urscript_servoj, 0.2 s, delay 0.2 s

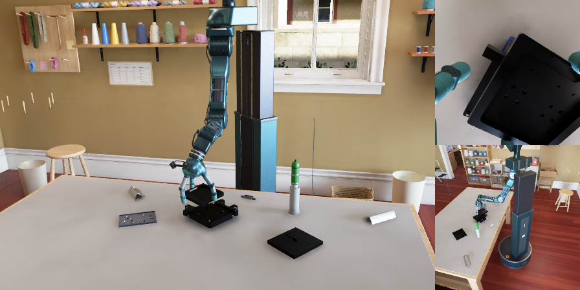R joints -50 20 78 -26 -67 -138, 412 329 861, 0 -2 -100, -98 -20 0, 128, tips 0 -56 157, 70 41 153, -69 40 153. Torso joints 769. Base. Camera 1088 1669 1548, -48 -82 -30, -86 51 -3
servoj([-0.8798, 0.3428, 1.3527, -0.4625, -1.1641, -2.4051])
rq_move(34)
set_thumb([0.000, -0.056, 0.157])
set_index([0.070, 0.041, 0.153])
set_middle([-0.069, 0.040, 0.153])
set_torso([0.769])
set_base([0.000, 0.000, 0.0000])

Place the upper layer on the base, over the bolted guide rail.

servoj([-0.9493, 0.4856, 1.0883, -0.5106, -1.0734, -2.2750])
rq_move(60)
set_thumb([0.000, -0.056, 0.156])
set_index([0.040, 0.022, 0.157])
set_middle([-0.039, 0.023, 0.157])
set_base([0.000, 0.000, -0.0002])
